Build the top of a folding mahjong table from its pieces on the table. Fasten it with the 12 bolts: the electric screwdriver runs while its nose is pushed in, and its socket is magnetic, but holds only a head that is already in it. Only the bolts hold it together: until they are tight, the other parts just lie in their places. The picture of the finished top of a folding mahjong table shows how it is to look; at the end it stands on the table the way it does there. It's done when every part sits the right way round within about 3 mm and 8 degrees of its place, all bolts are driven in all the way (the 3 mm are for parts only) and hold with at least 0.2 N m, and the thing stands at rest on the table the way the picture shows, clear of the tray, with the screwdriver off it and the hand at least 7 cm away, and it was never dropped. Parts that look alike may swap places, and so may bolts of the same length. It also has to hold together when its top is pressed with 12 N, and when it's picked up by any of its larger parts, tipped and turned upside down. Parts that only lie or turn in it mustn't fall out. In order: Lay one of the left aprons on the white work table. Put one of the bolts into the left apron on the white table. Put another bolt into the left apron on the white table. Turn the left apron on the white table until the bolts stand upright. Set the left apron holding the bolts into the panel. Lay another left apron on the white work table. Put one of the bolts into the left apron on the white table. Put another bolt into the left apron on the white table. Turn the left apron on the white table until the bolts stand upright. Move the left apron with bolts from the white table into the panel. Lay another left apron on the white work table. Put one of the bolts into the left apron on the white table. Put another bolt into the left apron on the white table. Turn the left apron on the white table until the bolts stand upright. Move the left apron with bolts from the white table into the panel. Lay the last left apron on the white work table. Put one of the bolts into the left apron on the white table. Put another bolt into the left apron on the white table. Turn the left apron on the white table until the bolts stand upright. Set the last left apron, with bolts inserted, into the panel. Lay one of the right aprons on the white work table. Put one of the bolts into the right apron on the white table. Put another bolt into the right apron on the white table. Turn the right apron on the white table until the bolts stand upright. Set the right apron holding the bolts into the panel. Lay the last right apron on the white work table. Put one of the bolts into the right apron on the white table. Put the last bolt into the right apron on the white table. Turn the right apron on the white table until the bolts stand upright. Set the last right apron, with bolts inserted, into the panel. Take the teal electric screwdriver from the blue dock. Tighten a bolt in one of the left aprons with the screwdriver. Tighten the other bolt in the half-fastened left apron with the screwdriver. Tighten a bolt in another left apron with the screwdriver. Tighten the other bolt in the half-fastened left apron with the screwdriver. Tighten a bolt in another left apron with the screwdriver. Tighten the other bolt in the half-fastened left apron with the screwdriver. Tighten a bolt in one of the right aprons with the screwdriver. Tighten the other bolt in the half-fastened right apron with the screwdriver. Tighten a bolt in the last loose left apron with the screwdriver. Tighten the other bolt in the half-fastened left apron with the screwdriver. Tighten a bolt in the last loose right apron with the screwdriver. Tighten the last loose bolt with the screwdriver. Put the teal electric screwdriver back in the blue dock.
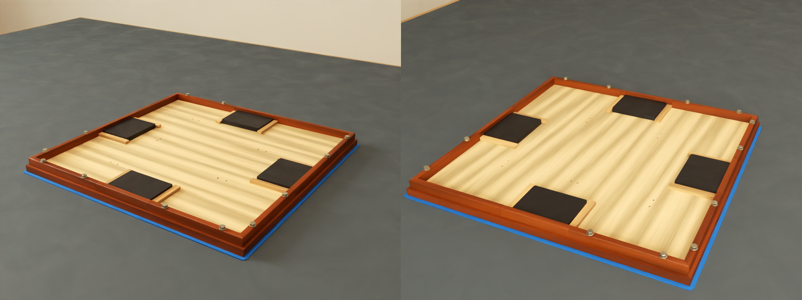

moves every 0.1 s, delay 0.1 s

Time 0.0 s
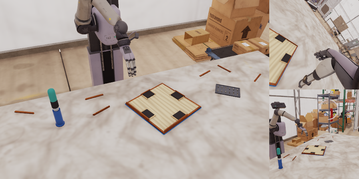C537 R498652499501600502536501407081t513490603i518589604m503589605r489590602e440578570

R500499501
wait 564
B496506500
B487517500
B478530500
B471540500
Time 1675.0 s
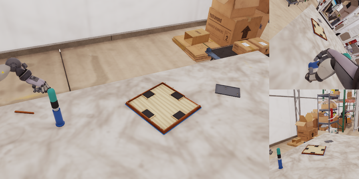C537 R380688493499600499600501502013t514522591i514558591m505537562r491533555e296666454

R482528499501458500500t500499499i501495499
R483528498501458500500m500500497r500500497
R483529498500458500500t500503500i500497500m500500497
R484529498500458500500t500503500r500500498
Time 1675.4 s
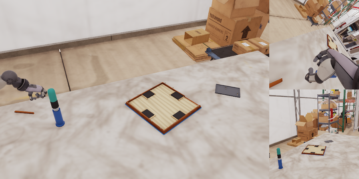C537 R374698493499600500587501550013t514520590i515554590m505537559r491533553e287672454

R484528498500458500500m500500497r500500498
R485527498501459500500t501501500i500503501m500500505r500500504e507503501
R486526498501460500500i499504501m500500505
R487524498500465500500t500500501m500500505
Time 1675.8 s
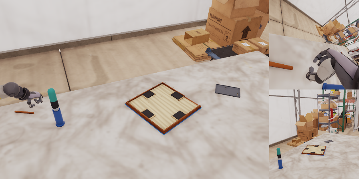C537 R369708492500600501552500585009t514523590i515553591m505537557r491533552e287673454

R489520499500471500500t500500501
R492514500500479500500
R495509500500486501500
R497504500
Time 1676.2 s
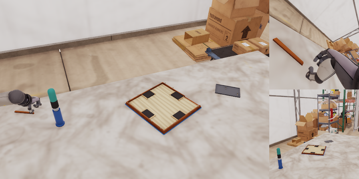C537 R365716491500600501518499598011t514523591i514556591m505537562r491533555e291672455

R499501500499497500500
hold
hold
R500500501500500500500
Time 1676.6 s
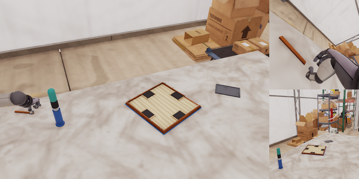C537 R365717491499600501511499599011t514523591i514556591m505537562r491533555e292672455

hold
hold
R500499501
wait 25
R495500501
R489501502
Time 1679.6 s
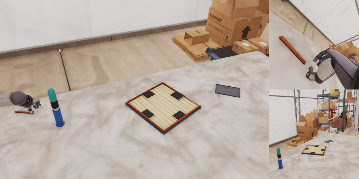C537 R365717491499600501511499599011t514523591i514556591m505537562r491533555e292672455

R478504503
R468506505e469515503
R461509505
R462509505
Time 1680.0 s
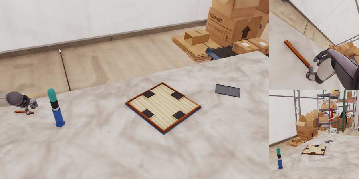C537 R357719492500600501512499599011t514523591i514556591m505537562r491533555e282676455

R472510504
R485510503
R495509502
R500506501
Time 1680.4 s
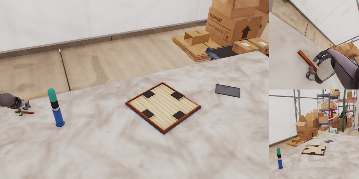C537 R348722492500600501512499599011t514523591i514556591m505537562r491533555e275678456

R500503501
R500501501
R500501501
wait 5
Ri500499501
R500501501
R500502501t500502500i500499500
Rt500504499i500497499r500500499
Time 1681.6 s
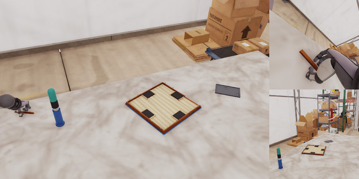C537 R348723493500600501511499599011t514523591i514556591m505537562r491533555e275678456

Rt501506498i501495498m500500497r500500498
Rt501507498i501494498r500500497
hold
R500501501t500504499m500500497r500500498
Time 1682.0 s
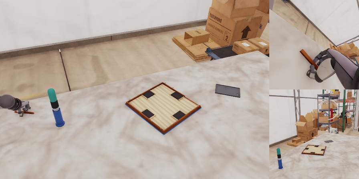C537 R348724492499600501511499599003t515528589i515551590m505537559r491534553e275678456

R500501501i500498500r500500498
R500502501t500503500i500497500m500500497r500500498
Rm500500497r500500498
Rt500504499i500496499r500501498
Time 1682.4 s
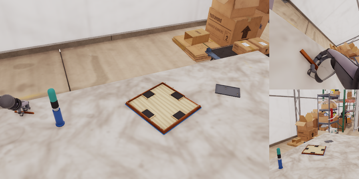C537 R348724493500600501512499599000t515530589i515550590m505537556r491534550e275678456

Ri501496499m500500498r500501498
Rm500501498r500501498
hold
Rr500501499
Rr500501499
Rr500501499
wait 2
R500502501
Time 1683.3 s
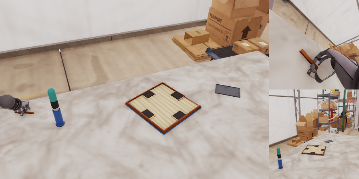C537 R348724493500600501512499599001t515530589i516550590m505538553r491536547e275678456

R500500501
R500497501
R500493501t500505499
R500488501i501495498
R500487501t501505498i500495498
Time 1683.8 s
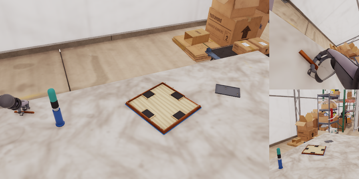C537 R348723493499600501512499599000t515531589i516550591m505538553r491536547e275678456

R500488501
R500491501t501505498
R501493501i501494498
hold
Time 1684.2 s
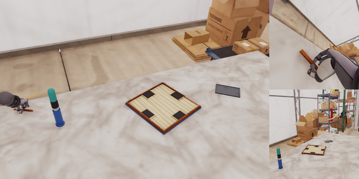C537 R348719493500600501511499599000t515531590i515549591m505538553r491536547e275677456

hold
Rt501506497
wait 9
R499494501
R499487501
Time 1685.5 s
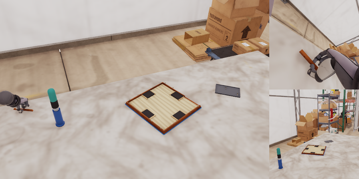C537 R348718493499600501511499599000t515530590i515549591m505538553r491536547e275677456

R500475501
R501464500
R502457500i501494497e508497498
R503457500500502500500
